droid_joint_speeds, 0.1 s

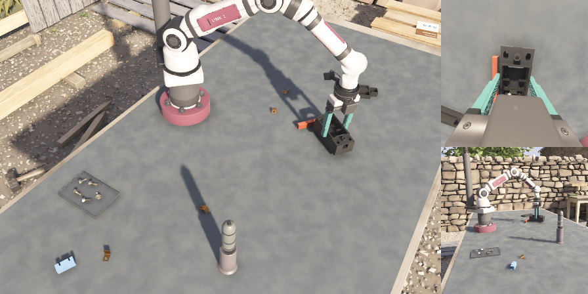R joints 28 54 75 -17 60 38, 438 -238 49, 0 -1 -100, -99 -15 0, 60. Camera -66 -1007 880, 13 67 -73, 98 -18 0

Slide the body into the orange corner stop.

[-0.04, 0.04, -0.02, 0.01, -0.02, 0.05, 0.37]
